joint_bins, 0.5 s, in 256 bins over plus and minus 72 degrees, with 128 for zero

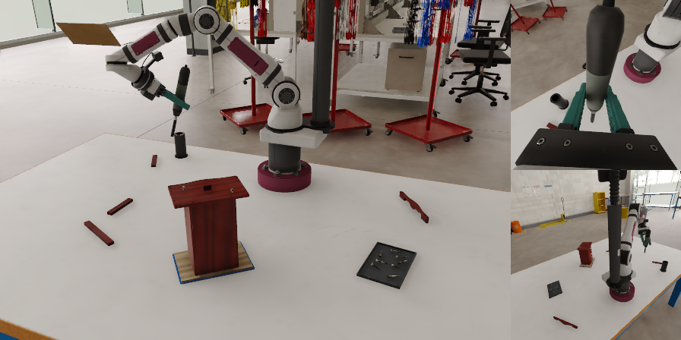R joints 63 40 79 -75 136 -71, 56 -319 239, -65 43 -62, 61 79 -9, 32. Camera 1274 463 649, -83 -37 -41, -40 92 -2

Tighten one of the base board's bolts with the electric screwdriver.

118 119 129 160 139 158 69
